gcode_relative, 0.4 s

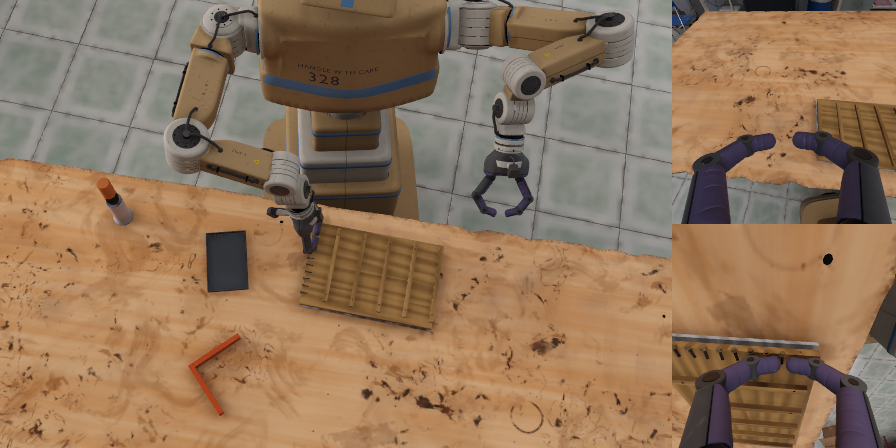R 411 -92 24, 11 23 -97, -97 25 -5, 5, tips 0 -12 130, 0 10 130. L 458 298 233, 74 -6 -67, -9 -100 0, 17, tips 0 17 130, 0 -16 130. Base. Camera 1052 -116 1742, -37 4 -93, 5 100 2

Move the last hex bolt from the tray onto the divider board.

T1 G91 G1 X2.1 Y-0.5 Z16.6 A0.0 B0.0 C0.0 S7.7
T1 M100 (index) 0.0 1.4 0.0
